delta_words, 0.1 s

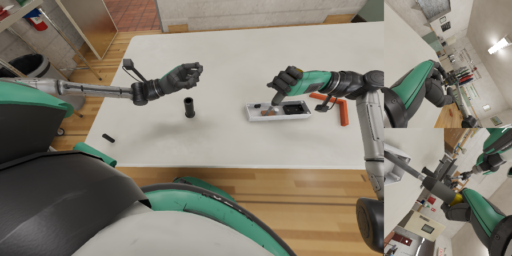R 248 308 361, -57 8 82, -82 1 -57, 0, tips 36 65 102, 20 36 70, 5 35 69, -9 32 64, -22 32 60. L 6 263 318, 84 -26 -49, -50 0 -86, 16, tips 17 -25 107, 17 -69 108, 6 -43 74, -10 -40 66, -22 -39 60. Base. Head 26 54. Camera 498, -5 88 48, 100 6 0

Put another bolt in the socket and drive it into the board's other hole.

R down 3 away 1 tipaway 0t498507495i503507486m500508488r499509489l500508491 L right 0 open 1t500500500i500500500m500500500r500500500l500500499 B500500500
